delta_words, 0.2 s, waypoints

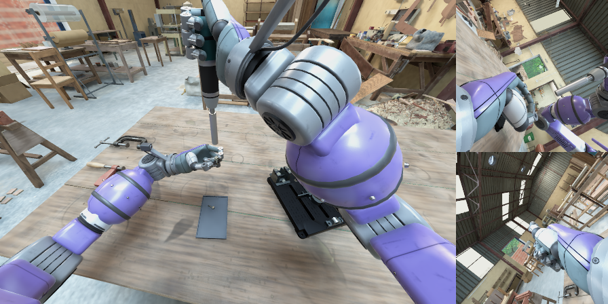R -94 6 279, -97 -14 17, 19 -15 97, 0, tips 54 100 78, 22 35 61, 5 32 59, -12 29 54. L -25 279 268, 69 -27 -67, -69 3 -72, 0, tips 18 -40 106, 19 -54 108, 6 -45 63, -10 -43 56. Base. Head 10 42. Camera 518, 0 67 74, 100 0 0

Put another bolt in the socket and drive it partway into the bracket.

R up 1 tipaway 0t500500500i500502499m500504497r500503497 L left 1 up 17 near 1 cw 8t500496498i500503498m500500500r500500500 B500500500
